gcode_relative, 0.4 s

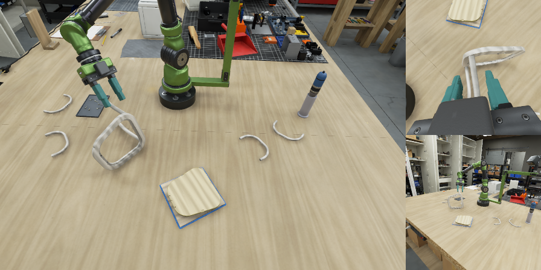R 276 -169 201, 40 42 -82, 80 -59 8, 44. Camera 835 110 656, -68 1 -73, -2 100 3

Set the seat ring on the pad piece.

G91 G1 X4.9 Y3.5 Z-8.4
